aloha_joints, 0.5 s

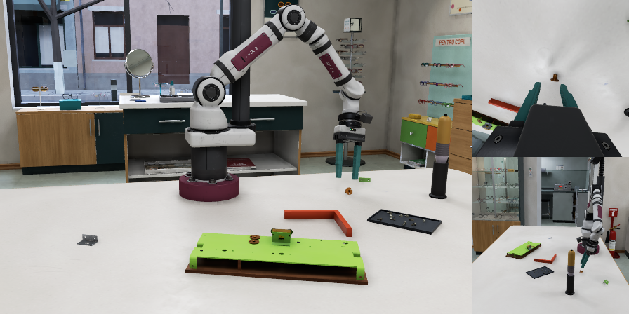R joints -89 43 99 -38 57 -90, 80 386 56, 29 -15 -94, 1 99 -15, 41. Camera 1318 -231 385, -95 22 -20, 23 97 1
[-1.552, 0.752, 1.731, -0.668, 0.990, -1.567, 0.51]

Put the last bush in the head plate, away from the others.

[-1.400, 0.670, 1.855, -0.329, 0.710, -1.808, 0.51]
